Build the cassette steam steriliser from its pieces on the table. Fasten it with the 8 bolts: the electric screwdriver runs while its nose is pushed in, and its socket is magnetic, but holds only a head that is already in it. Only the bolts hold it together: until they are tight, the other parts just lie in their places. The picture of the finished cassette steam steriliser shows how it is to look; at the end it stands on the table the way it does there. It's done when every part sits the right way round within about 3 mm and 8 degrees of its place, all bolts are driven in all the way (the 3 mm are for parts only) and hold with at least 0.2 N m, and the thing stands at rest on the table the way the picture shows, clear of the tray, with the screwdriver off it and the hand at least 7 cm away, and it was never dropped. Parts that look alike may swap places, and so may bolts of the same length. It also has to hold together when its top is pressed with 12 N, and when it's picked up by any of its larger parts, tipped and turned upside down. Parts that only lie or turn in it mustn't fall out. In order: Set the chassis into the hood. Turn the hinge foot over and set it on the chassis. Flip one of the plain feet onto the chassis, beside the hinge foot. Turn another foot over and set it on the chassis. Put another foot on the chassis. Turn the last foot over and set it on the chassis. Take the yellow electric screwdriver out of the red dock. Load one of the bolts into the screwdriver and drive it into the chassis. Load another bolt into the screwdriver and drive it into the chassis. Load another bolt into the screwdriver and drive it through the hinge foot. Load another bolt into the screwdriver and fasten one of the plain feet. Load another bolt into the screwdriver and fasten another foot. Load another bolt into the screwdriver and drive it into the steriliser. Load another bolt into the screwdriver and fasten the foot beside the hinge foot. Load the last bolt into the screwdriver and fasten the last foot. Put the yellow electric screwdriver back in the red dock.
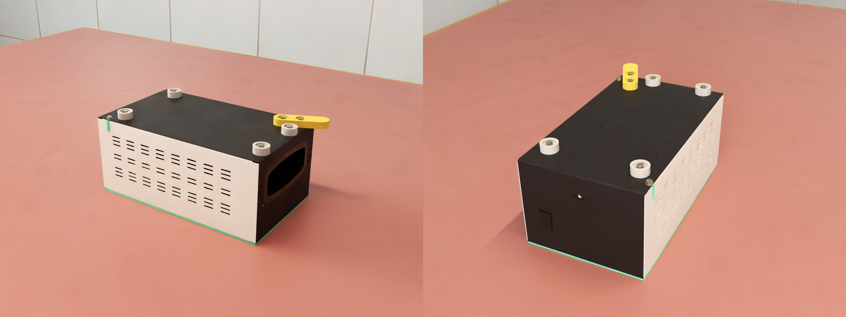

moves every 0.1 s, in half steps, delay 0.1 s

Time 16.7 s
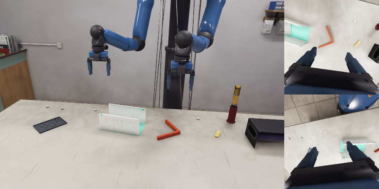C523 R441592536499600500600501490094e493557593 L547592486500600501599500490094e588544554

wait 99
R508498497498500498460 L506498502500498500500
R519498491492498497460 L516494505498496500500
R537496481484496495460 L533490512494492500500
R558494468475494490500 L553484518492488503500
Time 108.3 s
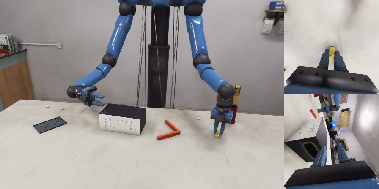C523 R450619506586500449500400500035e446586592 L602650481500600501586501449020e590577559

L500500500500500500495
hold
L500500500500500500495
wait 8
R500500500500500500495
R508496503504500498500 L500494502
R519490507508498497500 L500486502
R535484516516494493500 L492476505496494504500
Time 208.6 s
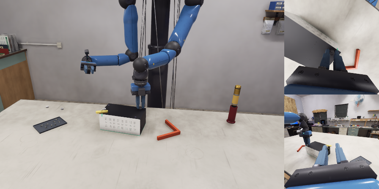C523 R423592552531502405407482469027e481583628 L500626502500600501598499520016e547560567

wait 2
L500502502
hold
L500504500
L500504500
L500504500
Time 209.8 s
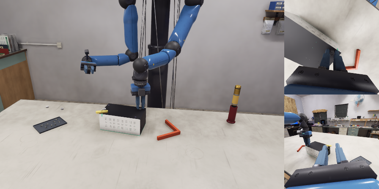C523 R423592552531502405407482469027e481583628 L500626502500600501598499520016e547560566

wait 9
L500500500500500500515
L500500500500500500509
hold
hold
hold
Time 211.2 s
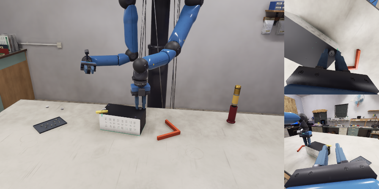C523 R423592552531502405407482469027e481583628 L500626502500600501598499520025e547560566

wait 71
R500500500500500500507
R496504498500494506500 L500496500
R490512495503488514500 L500492500
R481524491506480524500 L500490500
R475534488508470534500 L498488500
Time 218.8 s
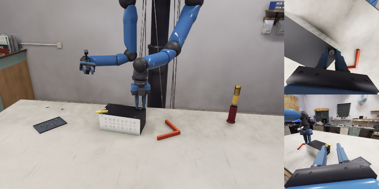C523 R422593551535504406409477465034e478583627 L500625502500600501598499520025e547560566

R467542486511464541500 L498488500
R463548487513460547500 L500490500
R461550487513456549500
R461548489513456549500 L500498500
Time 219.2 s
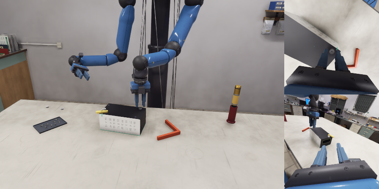C523 R415603548554525420432456441034e459582621 L500623502500600501598499520025e547560567

R459548489513458549500
R457550489513458549500
R453548487513458549500
R451546487514458551500
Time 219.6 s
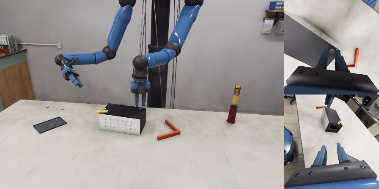C523 R406614545563554444475445420034e441575611 L500623502500600501598499520025e547560567

R449546489512458551500
R449548491511458549500
R447546490513458549500
R447544488514458551500
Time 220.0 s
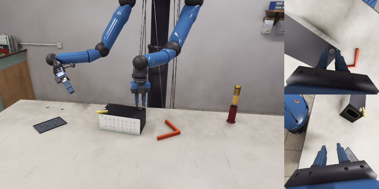C523 R395625543551580470524453415034e433569601 L500623502500600501598499520025e547560567

R445544488512458551500
R443544488511458549500
R447538488511462545500
R453534489509466541500
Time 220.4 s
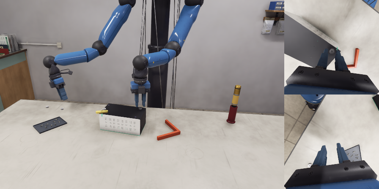C523 R382634540523597491564478427034e431564593 L500623502500600501598499520025e547560567

R465524490506474532500
R479514491506484522500
R490508497
R496502500500498504500
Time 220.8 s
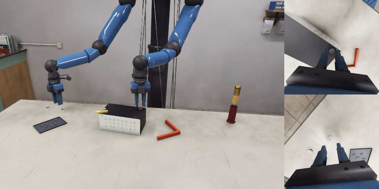C523 R374640537501600500581500441034e432563589 L500623502500600501598499520025e547560567

hold
R502500500
hold
hold
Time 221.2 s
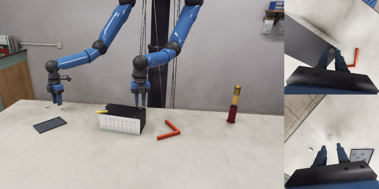C523 R374640537499600500582501442034e432563589 L500623502500600501598499520025e547560567

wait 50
R500500500500500500496
R502504504
R507510510
R511520515500500500506
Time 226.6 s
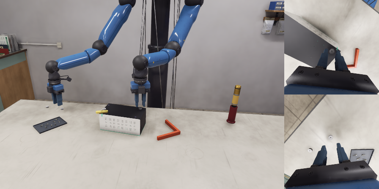C523 R374641537499600500582501442034e433564589 L500623502500600501598499520025e547560567

R515528519
R515532517
R513534511
R506526506
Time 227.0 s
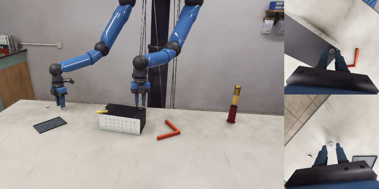C523 R377647541499600500582501442030e435566592 L500623502500600501598499520025e547560567

R502516502
hold
R500500500
hold
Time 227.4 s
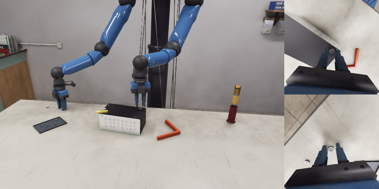C523 R378651542499600500582501442030e435566592 L500623502500600501598499520025e547560567

hold
hold
R500500500500500500495
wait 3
R500498502500500500495
hold
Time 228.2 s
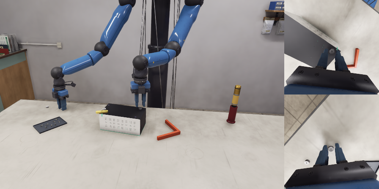C523 R378651542499600500582501442025e435566592 L500623502500600501598499520025e547560567

R500500500500500500495
hold
R500500500498500500495
hold
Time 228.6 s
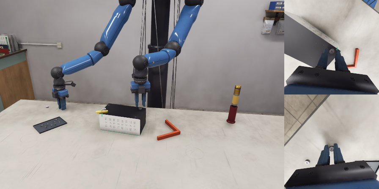C523 R378651542499600500582501442017e435566592 L500623502500600501598499520025e547560567

R500500500500500500495
hold
hold
R500500500500500500504
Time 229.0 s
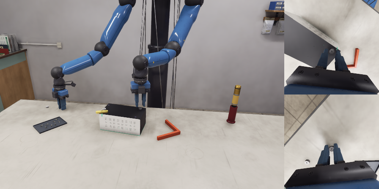C523 R378651542499600500582501442017e435566592 L500623502500600501598499520025e547560567

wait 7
R500496500 L504498502500498500500
R500490502 L516496505498496502500
R502478500 L533494510496492502500
R512462495 L553490518492488501500
R525450490 L572484523490484503500
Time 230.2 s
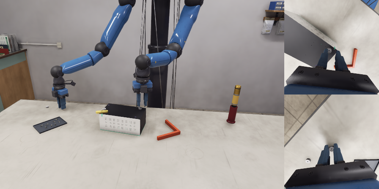C523 R378648542499600500582501442017e436567593 L504622503500600499597501523025e550564570

R543442485 L584482526488480503500
R557442478 L592480528488478503500
R566444473 L596482527488478503500
R574448471500498498500 L596482525488480501500
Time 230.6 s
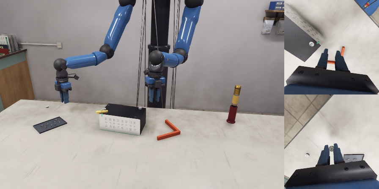C523 R387636538498600499582501442017e443572595 L521618508498599490593506536025e562574582

R580460468 L596480527488478501500
R586472468 L596480527488478503500
R590480468 L594482530488478503500
R592486468500498500500 L592482530488478501500
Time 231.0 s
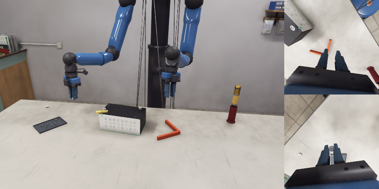C523 R404627531499600499582500443017e452575596 L543614514498598480586512550025e574581597

R594490465 L594484528488478501500
R592492464 L594484528488478501500
R592492462500498498500 L592484530486478501500
R592492464 L592484530486480503500
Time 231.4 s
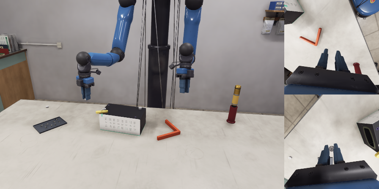C523 R425624523498600499582501443017e460576595 L563610521500596471576519563025e581583611

R590488464 L594484530488480503500
R586486466 L590484528488478501500
R578488471 L582484526490480501500
R564490476500498500500 L568486523492484501500
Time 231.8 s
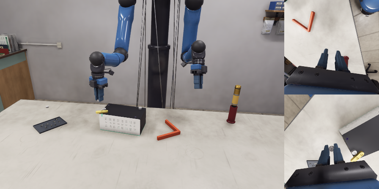C523 R445622515499600499583500444017e466576592 L584606527503592462564527572025e582583624

R545492481 L547490515492488501500
R527496488 L527494508
R512498495500500498500 L510496503
L502498500500498498500
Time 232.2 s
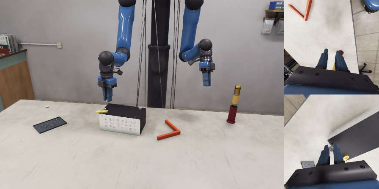C523 R456620511499600499583500445017e469575589 L595604531506590457558532575025e580582629

R498500500
hold
hold
hold
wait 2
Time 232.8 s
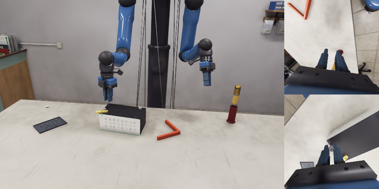C523 R456620511500600499583500445017e469575589 L595604531507590457557531576025e580582629

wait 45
R500502502
R502510504
R502516506
R502518504
R500516502
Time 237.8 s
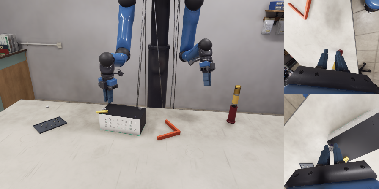C523 R457622512500600499583500445017e469575590 L595604531507590457557531576025e580582629

R500510502
R500506502
hold
hold
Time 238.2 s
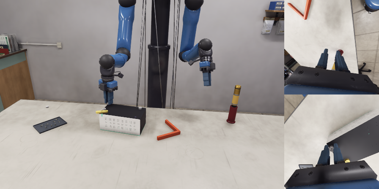C523 R457625512500600499583500445017e469576591 L595604531507590457557531576025e580582629

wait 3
R500502498
R500504498
R500506498
R500506500
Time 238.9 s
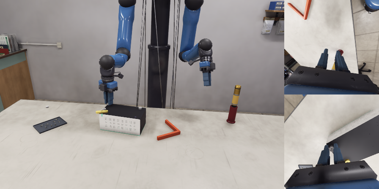C523 R457626512500600499583500445017e469576591 L595604531507590457557531576025e580582629

hold
R500504502
hold
R500506500
